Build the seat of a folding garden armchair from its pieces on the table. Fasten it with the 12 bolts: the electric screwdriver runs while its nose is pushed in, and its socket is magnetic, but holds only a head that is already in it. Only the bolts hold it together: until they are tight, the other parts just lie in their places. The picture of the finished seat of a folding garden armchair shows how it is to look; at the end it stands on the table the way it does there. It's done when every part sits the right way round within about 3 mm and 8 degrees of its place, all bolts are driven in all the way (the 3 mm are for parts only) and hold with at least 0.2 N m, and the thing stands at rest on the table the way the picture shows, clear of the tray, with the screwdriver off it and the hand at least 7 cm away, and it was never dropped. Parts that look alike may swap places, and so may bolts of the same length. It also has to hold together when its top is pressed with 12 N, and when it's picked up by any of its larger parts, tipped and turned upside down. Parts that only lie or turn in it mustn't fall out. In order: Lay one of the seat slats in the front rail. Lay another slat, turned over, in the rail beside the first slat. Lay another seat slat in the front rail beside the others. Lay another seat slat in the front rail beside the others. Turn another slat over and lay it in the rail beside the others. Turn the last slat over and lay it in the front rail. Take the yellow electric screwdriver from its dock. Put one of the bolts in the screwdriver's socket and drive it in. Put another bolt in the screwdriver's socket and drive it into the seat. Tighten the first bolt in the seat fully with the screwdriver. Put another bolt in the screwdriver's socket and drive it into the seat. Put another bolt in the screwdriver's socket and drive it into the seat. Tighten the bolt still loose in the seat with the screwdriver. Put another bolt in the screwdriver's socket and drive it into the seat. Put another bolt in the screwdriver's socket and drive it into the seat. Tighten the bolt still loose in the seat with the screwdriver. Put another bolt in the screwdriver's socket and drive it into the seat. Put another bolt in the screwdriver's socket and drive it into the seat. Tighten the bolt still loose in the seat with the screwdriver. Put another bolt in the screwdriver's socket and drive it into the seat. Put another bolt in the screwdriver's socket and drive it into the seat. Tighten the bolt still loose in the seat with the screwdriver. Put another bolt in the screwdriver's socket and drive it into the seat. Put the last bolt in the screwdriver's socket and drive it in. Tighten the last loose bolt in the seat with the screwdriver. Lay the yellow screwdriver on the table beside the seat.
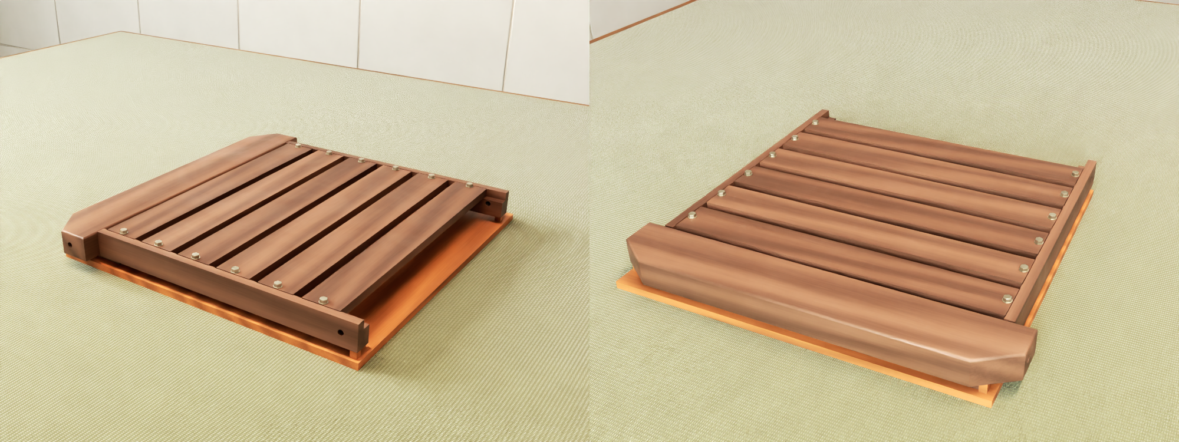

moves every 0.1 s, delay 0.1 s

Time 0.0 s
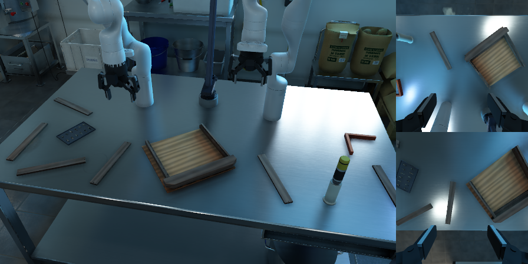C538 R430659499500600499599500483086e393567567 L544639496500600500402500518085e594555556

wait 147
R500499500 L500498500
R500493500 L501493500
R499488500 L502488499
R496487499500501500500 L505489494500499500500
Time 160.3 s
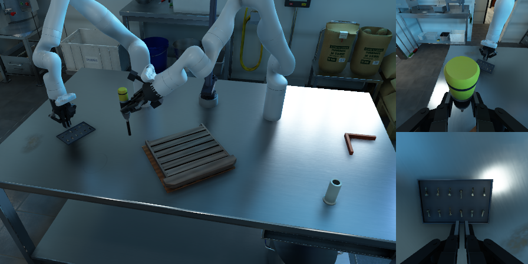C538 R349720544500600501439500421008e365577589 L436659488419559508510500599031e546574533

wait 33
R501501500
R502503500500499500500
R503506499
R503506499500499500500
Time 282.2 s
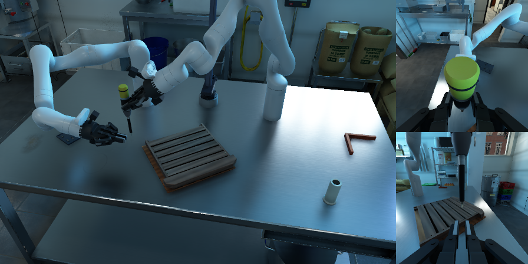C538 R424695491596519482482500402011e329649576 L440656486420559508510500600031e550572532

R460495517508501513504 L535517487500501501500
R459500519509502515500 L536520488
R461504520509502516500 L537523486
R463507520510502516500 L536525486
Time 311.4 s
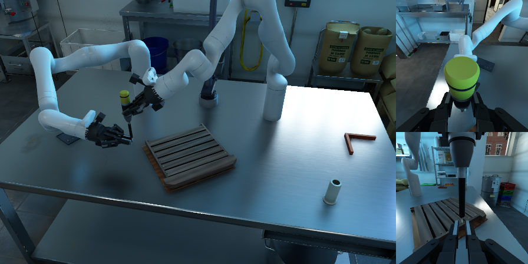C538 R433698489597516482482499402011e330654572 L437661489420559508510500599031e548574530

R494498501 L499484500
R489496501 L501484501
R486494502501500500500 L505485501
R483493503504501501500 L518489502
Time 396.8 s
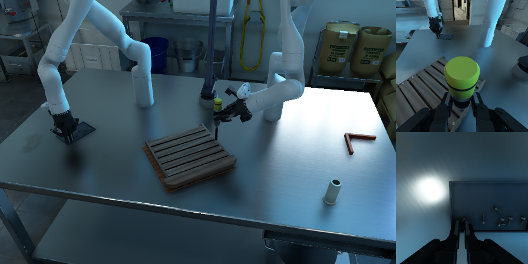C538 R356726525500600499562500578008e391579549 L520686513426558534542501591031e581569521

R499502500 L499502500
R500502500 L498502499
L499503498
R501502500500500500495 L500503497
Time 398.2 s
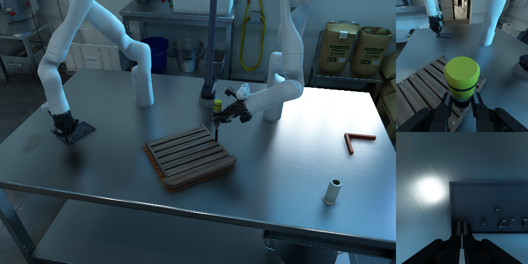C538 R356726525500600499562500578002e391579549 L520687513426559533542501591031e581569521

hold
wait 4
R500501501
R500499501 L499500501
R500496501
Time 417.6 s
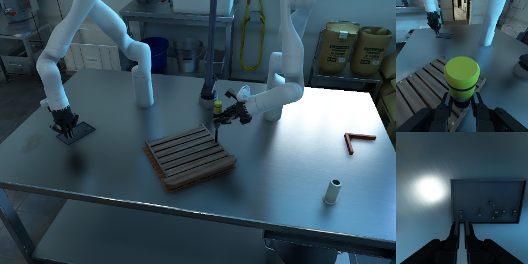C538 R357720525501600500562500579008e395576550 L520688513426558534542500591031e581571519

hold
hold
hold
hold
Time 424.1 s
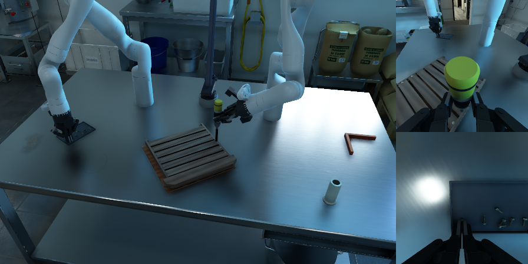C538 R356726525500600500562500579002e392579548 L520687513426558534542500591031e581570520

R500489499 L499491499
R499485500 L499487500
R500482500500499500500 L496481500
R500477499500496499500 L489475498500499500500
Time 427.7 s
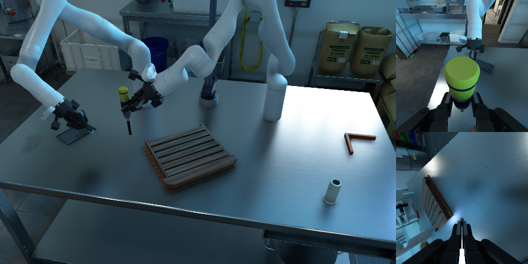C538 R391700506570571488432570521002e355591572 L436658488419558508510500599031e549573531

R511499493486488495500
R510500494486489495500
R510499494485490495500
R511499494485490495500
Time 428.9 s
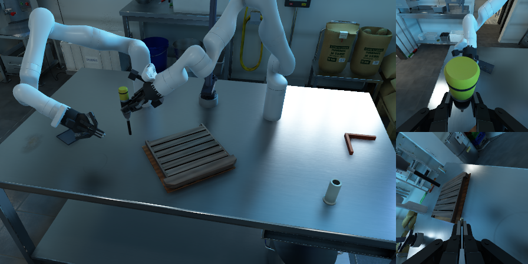C538 R405698498588545484454569443002e338616575 L436658488419558508510500599031e549573531

R512499494483493496500
R512498494483493496500
R513498494483494496500e489529503
R513499494482495496500
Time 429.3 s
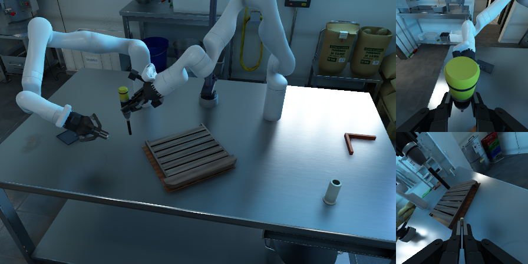C538 R411698496592536484465554423002e333627575 L436658488419558508510500599031e549573531

R513500494482495496500
R514499493482495496500
R514499493482495496500
R514500494482496496500
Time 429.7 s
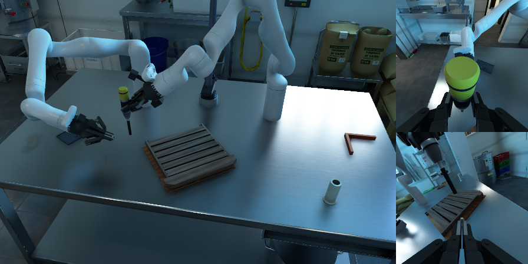C538 R417697493595526482474533409002e330640575 L436658488419558508510500599031e549573531

R515501495482497496500
R517501495482497496500
R518501496484497496500
R518500495487498497500
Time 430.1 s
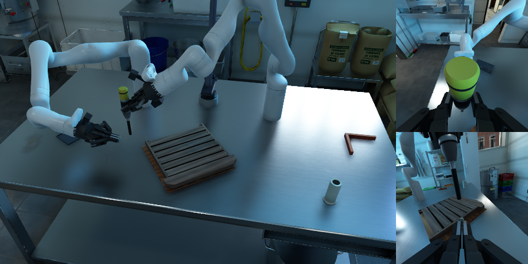C538 R423697491597516482480509402002e329653574 L436658488419558508510500599031e549573531

R518501495491499498500
R519502496
R516502498499500500500
R510500499
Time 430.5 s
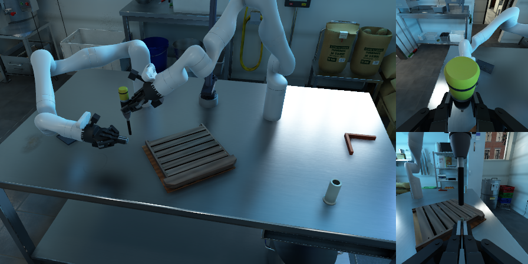C538 R431698489598511482482499402002e330658572 L436658488419558508510500599031e549573531

R505500499
hold
hold
hold
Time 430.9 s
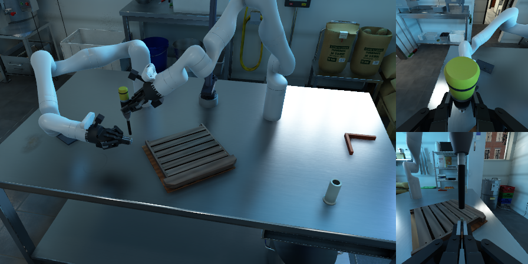C538 R433698489598512482482499402002e330658571 L436658488419558508510500599031e549573531

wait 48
L500500500
L499504500
L499507500
L499509500
L500507500
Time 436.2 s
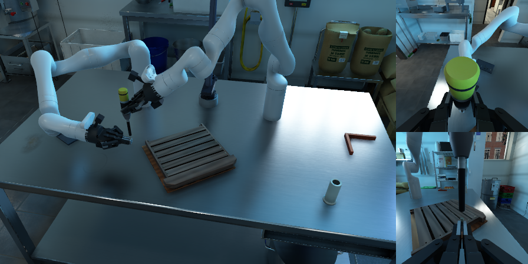C538 R433698489598512482482499402002e330658571 L436660488419558509510500599031e548574530

L500506500
L500505500
L499503500
hold
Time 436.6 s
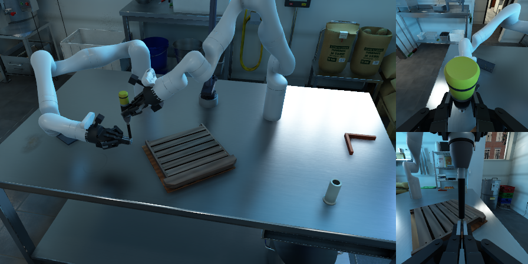C538 R433698489598512482482499402002e330658571 L436663488419558508510500599031e547575529

L500502500
L501503500e497500502
L501503501
L500503501
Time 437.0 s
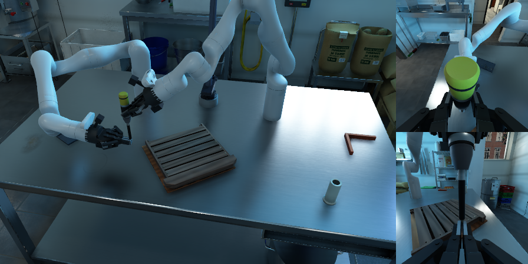C538 R433699489598512482482499402002e330658571 L436664488419558508510500599031e547575529

L499503501
L498503501
hold
R501498500
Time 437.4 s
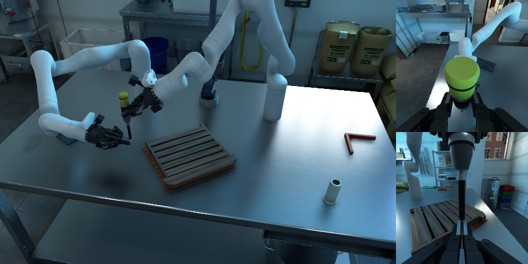C538 R433699489598512482482499402002e330658571 L436664488419559508510500599031e546575530

hold
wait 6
L500504501
L500505501
L501507501
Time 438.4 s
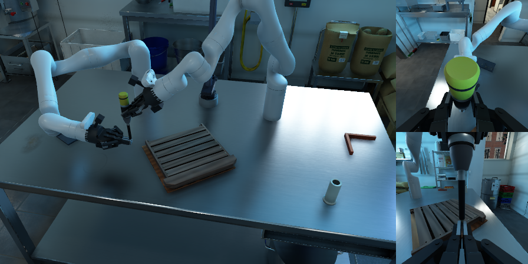C538 R433699489598512482482499402002e330657571 L436664488419558508510501599031e546575530

L501509501
L501510501
L500510501
hold
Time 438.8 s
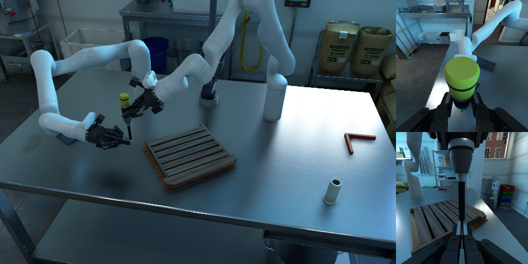C538 R433699489598513482482499402002e330657571 L436665488419558508510501599031e547575529

hold
L500505501
L500501500
L500500500
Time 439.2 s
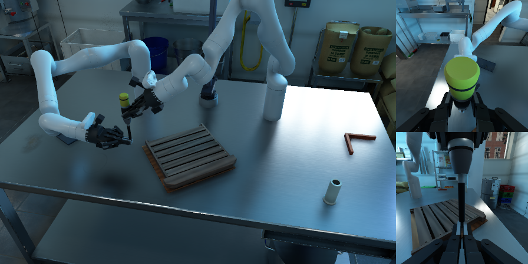C538 R433698489598512482482499402002e330658571 L436665488419558508510500599031e547575529

L499500500
hold
hold
hold
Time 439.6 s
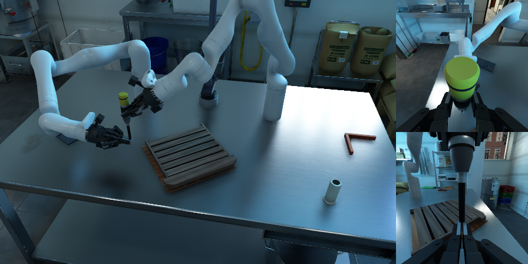C538 R433698489598512482482499402001e330658571 L435664488419558508510500599031e546575529

hold
hold
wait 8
R500499500500500500514
R500499500500500500505
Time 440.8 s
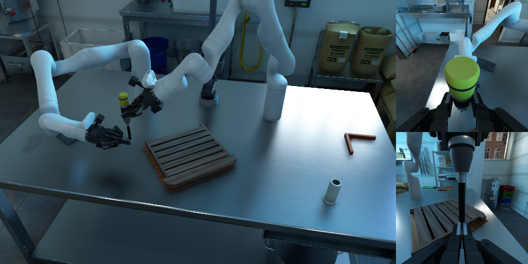C538 R433698489598512482482499402001e330658571 L435664488419558508510500599031e546575529

hold
L500498499
hold
hold
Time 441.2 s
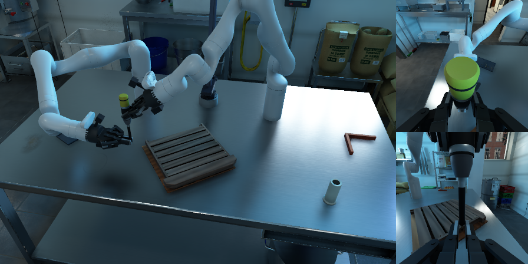C538 R433698489598512482482499402011e330657571 L436665488419558508510500599031e546576529

hold
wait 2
L500497500
L500495499
L500492499
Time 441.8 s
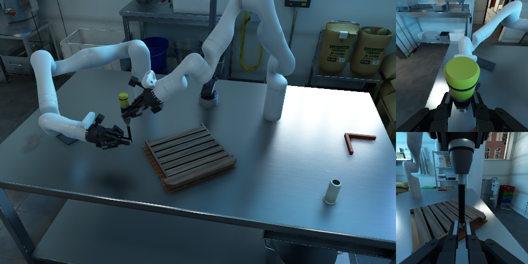C538 R433698489598512482482499402011e330657571 L435664488419558508510500599031e546575529

L501489499
R498500500 L500487500
R495499501 L501486499
R491497502 L501486499
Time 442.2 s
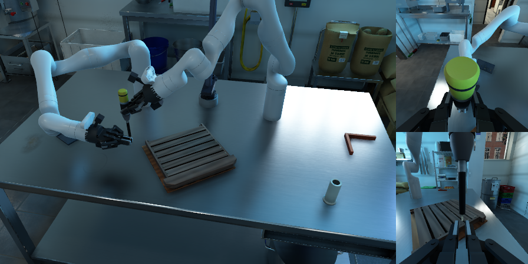C538 R432698489598512482482499402011e330657572 L436659488419558508510500599031e547574531

R487495503 L502484499
R479492505501500502500 L510490499
R471490507503500505500 L522502497
R466491512505501509500 L534517495500499500500
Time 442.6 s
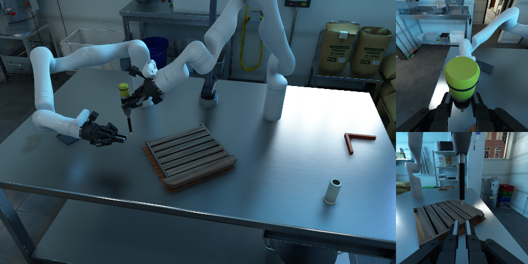C538 R424695491597516482482500402011e329651576 L440656488419559508510500599031e551571533

R466495517507501513503 L539524495
R466500519509501516500 L540529496
R469504519509501517497 L539535494501499499500
R470507519509502517500 L531537496
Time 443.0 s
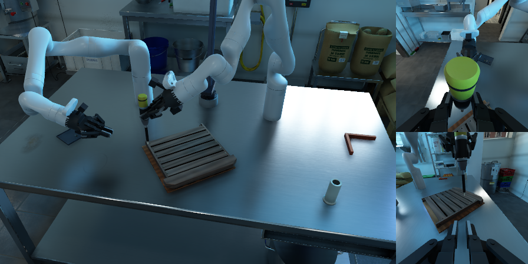C538 R409695498591538483479507403014e330631583 L457668485419559507509500600031e558571528

R471507519509502517500 L520534499
R472507520509503517500 L509527501
R475506521508503517500 L504522500
R475506521508503517500 L501514500
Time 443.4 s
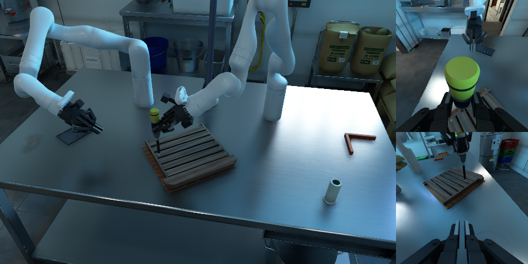C538 R398698507578561485472513405008e336612588 L462681485419559507509500600031e558575521

R475506520508503517500 L500508499
R475508519508504517500 L500503499
R475508519507504517500 L500501500
R475508519507504517500
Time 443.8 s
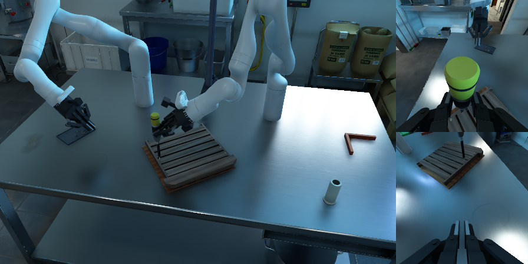C538 R387701515560579489463516409008e346596590 L462683485420559507509500600031e557576520

R474507519507505517500
R474508519506505517500
R472507520506505517500
R472508521506505518500
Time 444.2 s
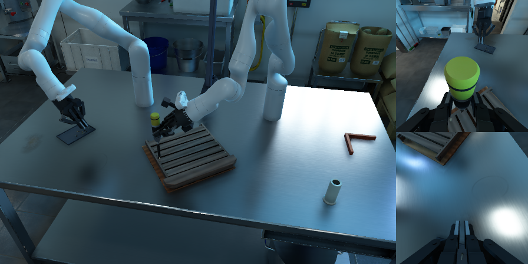C538 R375705523539592493453514413008e356584591 L462683485420559507509500600031e557576520

R472508521505506518500
R472511521505506518500
R470513522505506518500
R475517519504505516500
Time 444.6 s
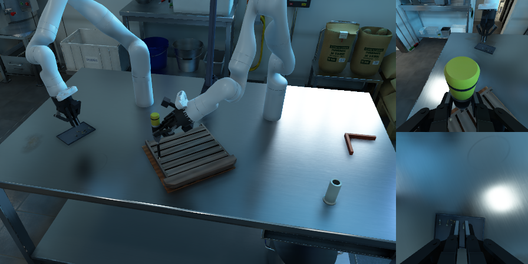C538 R363710532514599498443507418008e367575589 L462683485420559507509500600031e557576520

R481520515503504514500
R490521509502503510500
R495519504
R499515502
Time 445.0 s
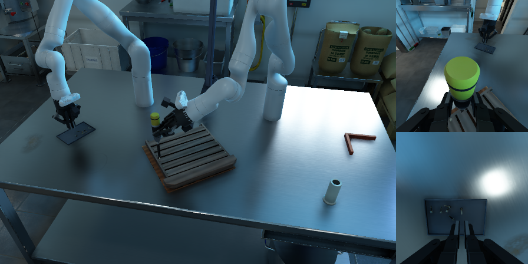C538 R357718537500600501438501421008e370575582 L462683485420559507509500600031e557576520

R500509501500500501500
R500504500
hold
hold
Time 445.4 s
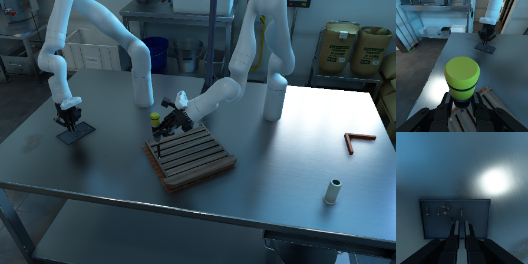C538 R357721537499600501438500421008e369575581 L462683485420559507509500600031e557576520

hold
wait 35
R501502499 L500501500
R503504499 L501502499
R503506499 L501503499
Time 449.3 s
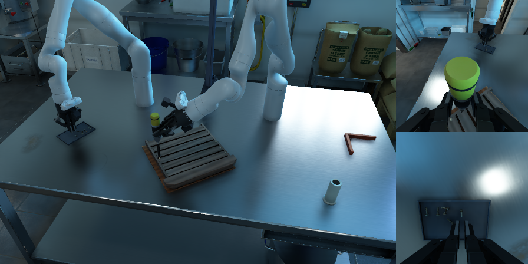C538 R358721537500600501438500421008e369576580 L462684485420559507509500600031e557576520

R502506499 L501503498
R501506498 L500503499
R501506498 L500503499
R501505499 L500502500
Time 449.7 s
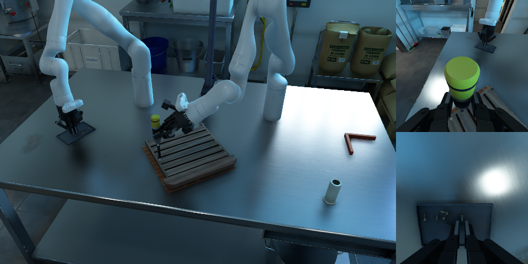C538 R358724536499600501438500421008e368577577 L462685484420559507509500600031e557577518

R501505500 L500502500
R500504500 L499501501
R500503500 L499501501
R500502499
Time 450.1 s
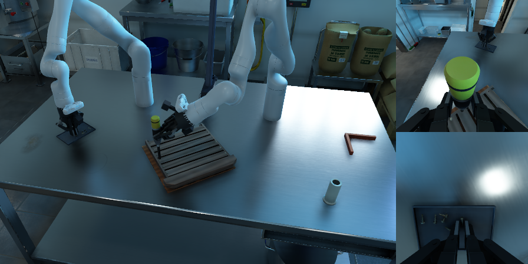C538 R358726536499600501438500421008e368578576 L462686484420559507509500600031e556578518

R500503500 L500500499
L500500498
R500502500 L501500497
L502499499499500501500
